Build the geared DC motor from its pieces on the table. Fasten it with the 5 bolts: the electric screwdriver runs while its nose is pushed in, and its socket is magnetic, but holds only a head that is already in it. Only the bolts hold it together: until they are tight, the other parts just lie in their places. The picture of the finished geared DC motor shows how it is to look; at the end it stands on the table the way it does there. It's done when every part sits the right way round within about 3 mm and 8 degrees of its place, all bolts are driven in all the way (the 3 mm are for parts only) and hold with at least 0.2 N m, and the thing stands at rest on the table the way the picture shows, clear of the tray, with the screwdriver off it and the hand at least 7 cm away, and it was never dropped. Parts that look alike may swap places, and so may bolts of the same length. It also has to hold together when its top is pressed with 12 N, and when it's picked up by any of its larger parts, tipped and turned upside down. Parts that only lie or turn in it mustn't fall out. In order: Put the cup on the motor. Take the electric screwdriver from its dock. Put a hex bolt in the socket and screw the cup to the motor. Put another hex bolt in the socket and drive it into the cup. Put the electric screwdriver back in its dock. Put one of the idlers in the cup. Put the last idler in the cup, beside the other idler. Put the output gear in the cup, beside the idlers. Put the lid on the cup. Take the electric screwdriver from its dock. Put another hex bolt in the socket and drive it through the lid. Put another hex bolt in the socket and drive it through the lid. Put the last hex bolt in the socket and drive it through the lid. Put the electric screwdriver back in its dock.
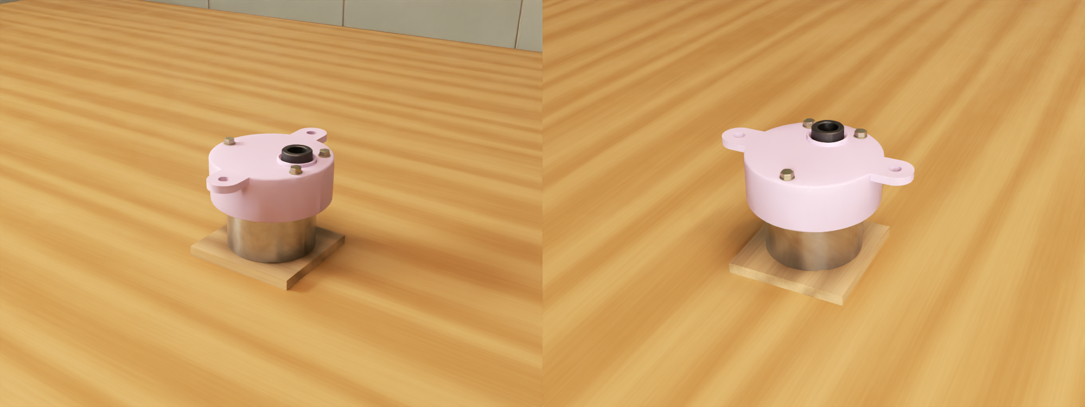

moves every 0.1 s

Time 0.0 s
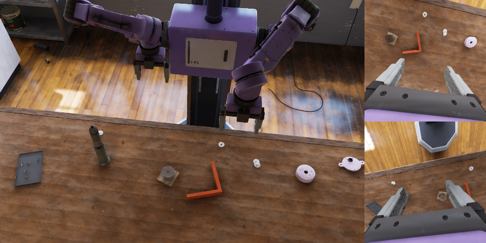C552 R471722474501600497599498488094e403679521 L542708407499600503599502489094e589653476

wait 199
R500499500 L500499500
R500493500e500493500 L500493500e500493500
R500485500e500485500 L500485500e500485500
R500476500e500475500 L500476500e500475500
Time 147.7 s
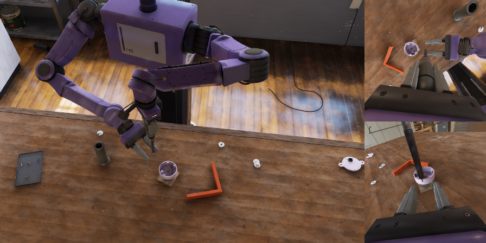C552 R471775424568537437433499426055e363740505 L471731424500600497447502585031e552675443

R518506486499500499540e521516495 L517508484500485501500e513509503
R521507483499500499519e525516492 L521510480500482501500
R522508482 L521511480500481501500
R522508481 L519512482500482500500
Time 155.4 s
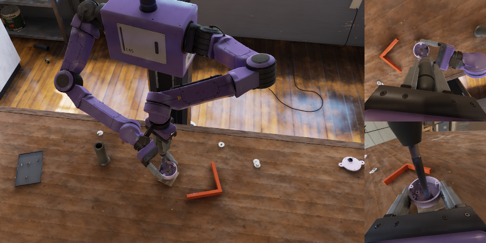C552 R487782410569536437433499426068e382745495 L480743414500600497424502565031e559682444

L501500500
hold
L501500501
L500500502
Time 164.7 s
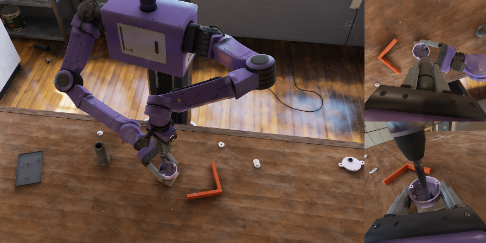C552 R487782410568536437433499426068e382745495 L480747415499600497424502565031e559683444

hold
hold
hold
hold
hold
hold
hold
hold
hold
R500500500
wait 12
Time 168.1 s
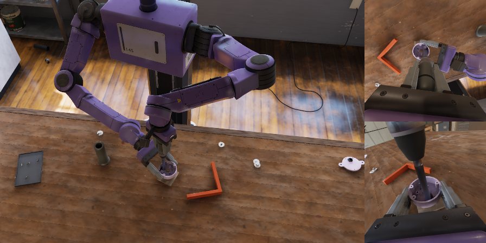C552 R487782410569536437433499426068e382745495 L480747415499600497424501565031e559683444

L501503499
L501498499
L501491499
L501483500
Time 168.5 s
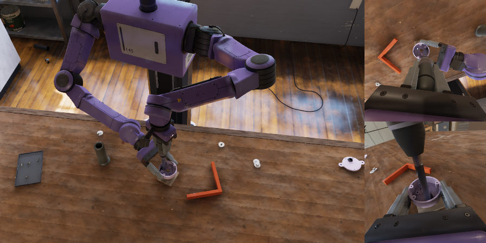C552 R487782410569536437433499426068e382745495 L481745414500600498424501565031e559682444

R500500500500500500520 L501476500
L500469501
L499472501
L499479500
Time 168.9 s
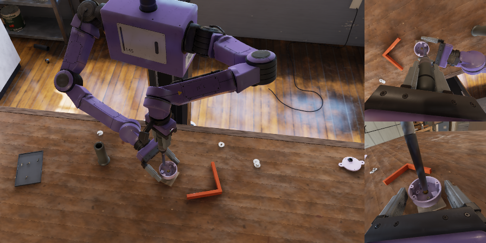C552 R487782410569536437433499426088e382745495 L481737414500600497424502565031e559679445

R497500502 L500487500
R494498505 L500493500
R488494510
R481490515501501500500e478501513
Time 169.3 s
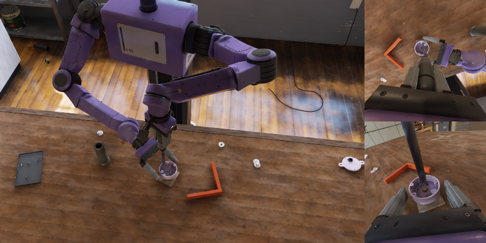C552 R485781412568536437433499426088e380745496 L481735414500600497424502565031e559677446

R475486515504502498500
R471483512510504497500
R470480503516507494500
R471478493523511492500
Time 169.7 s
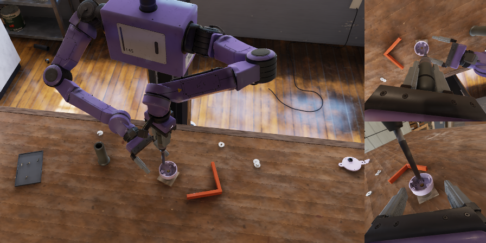C552 R476775415567541438429510430088e371742499 L480734414500600497424502565031e559678446

R472479485528515491500e485468488
R472480479531517490500
R470484477532519491493e495471486
R468489474532520491500
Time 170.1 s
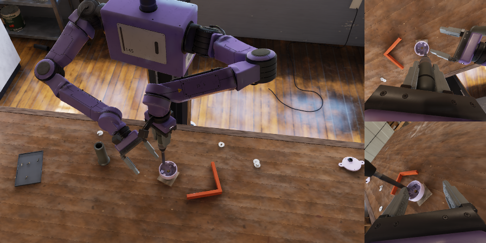C552 R467769409560554442420538453081e367732495 L481735414500600497424502565031e559677446

R466494474531522491493
R465498472530523491500e503482489
R464501472529525492493
R464502472529526492500
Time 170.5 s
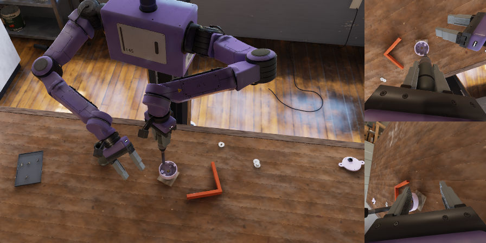C552 R455769400552567448418557491067e367725491 L481735414500600497424502565031e559678446

R464502472528527493493e511486487
R463502472527528494500
R463502472525529494493
R463501472524531495500
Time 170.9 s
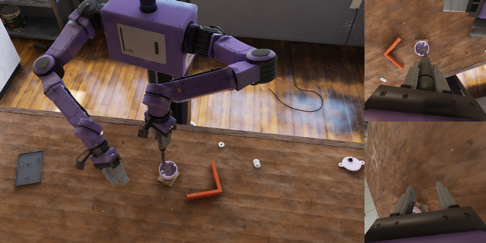C552 R444769391543578455427559534053e371721487 L481735414500600497424502565031e559678446

R463501472523532496493e523485484
R463501473522532497500
R462502478521533497493
R460501484519534498500
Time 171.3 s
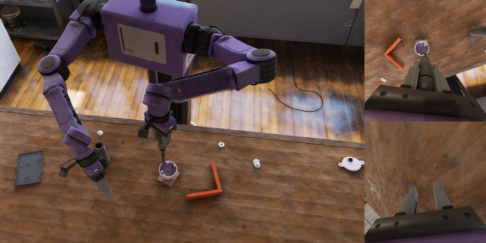C552 R432770383531587463448549570039e379716482 L481735414500600497424502565031e559678446

R458501494518535498493
R456500502516535498500e500490499
R454500508514536497493
R453501512512537495500
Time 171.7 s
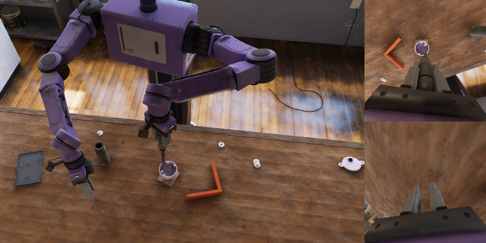C552 R417770383520593469482535592025e381712481 L481735414500600497424502565031e559677446

R453502514511537494493
R453501515510537493500e474496512
R454500516509537493493
R454501516508538493500
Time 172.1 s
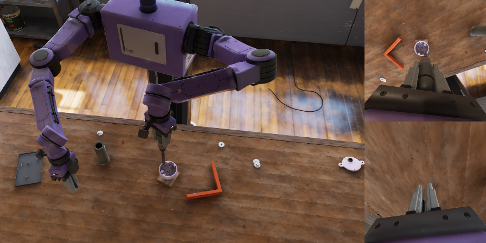C552 R402771387515595471524525594011e372710484 L481735414500600497424502565031e559678446

R454500516508538494500
R453500516508538494500e480495513
R453500516507538494500
R453500515506539494500
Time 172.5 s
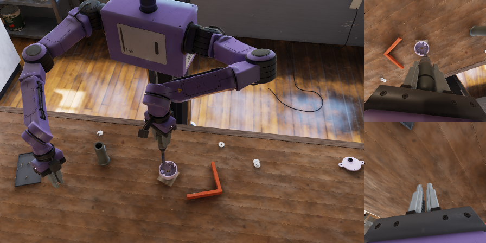C552 R387771392510596474563515576011e365708488 L481735414500600497424502565031e559678446

R453500515506539495503
R453500516505539495500
R453500516505538495495e485496512
R453501516504538495500
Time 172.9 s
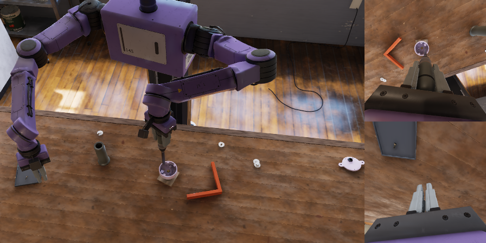C552 R371771397505597476590507543007e359706493 L481735414500600497424502565031e559678446

R454503516504539496500
R454506516504539496500
R456510515503539497500e492501508
R459513514502537497500 Le501501499
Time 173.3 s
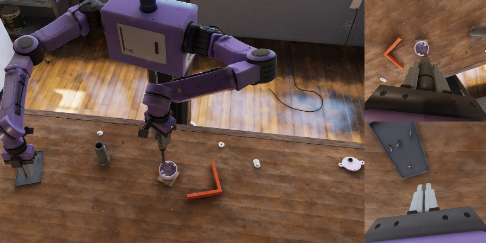C552 R356773402499598479600501501007e356705496 L481734414500600497424502565031e559678446

R464518512502533498500
R470523510501527498500
R480525507501519499500
R488524504
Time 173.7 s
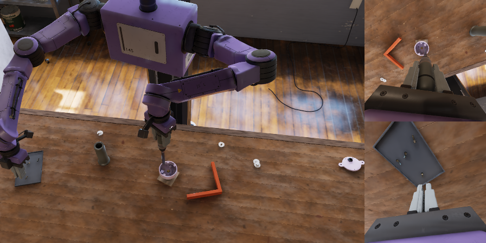C552 R346780405495598481596499472007e355707497 L480735414500600497424502565031e559678445

R495521502500505500500
R498517501
R499511500
hold
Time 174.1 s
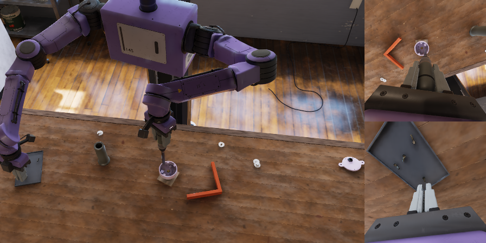C552 R346785405495598481595499469007e356710496 L481735414500600497424502565031e559678445

hold
hold
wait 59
R500502500500502500500
R499505500500504500500
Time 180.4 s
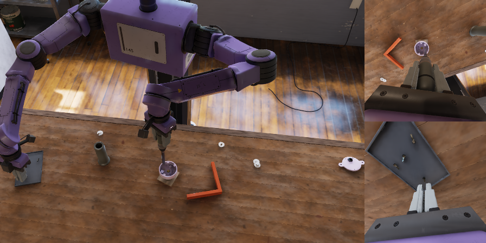C552 R345786405495598481595499468007e356710496 L481735414500600497424502565031e559678445

R499509500500505500500
R499512499500505500500
R500511499
R500509500
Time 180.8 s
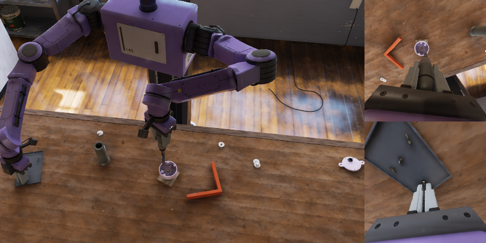C552 R345790405494598482593499464007e358712495 L480735414500600497424502565031e559678445

R500506500
hold
R500502500
hold
